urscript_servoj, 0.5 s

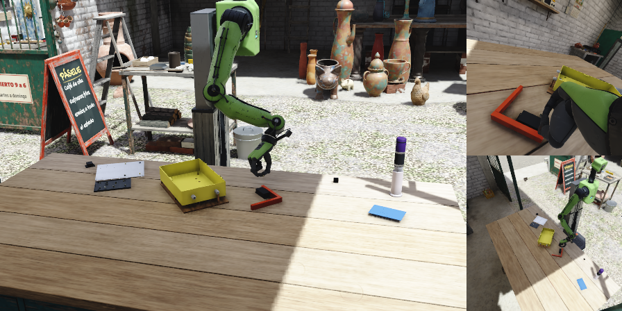R joints -14 38 86 -93 143, 266 -540 822, 16 -24 -96, -71 -70 5, 0, tips 18 41 105, 19 53 107, 6 45 62, -10 44 56. Torso joints 829. Base. Camera 635 -2217 1590, -26 89 -37, 96 27 -3
servoj([-0.2405, 0.6658, 1.4977, -1.6175, 2.4991])
rq_move(255)
set_thumb([0.018, 0.041, 0.105])
set_index([0.019, 0.053, 0.107])
set_middle([0.006, 0.045, 0.062])
set_ring([-0.010, 0.044, 0.056])
set_torso([0.829])
set_base([0.000, 0.000, 0.0000])

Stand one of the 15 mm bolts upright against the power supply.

servoj([-0.1977, 0.6194, 1.3544, -1.4905, 2.4761])
set_thumb([0.019, 0.047, 0.100])
set_index([0.020, 0.050, 0.106])
set_middle([0.006, 0.044, 0.063])
set_ring([-0.010, 0.043, 0.056])
set_base([0.000, 0.000, 0.0005])
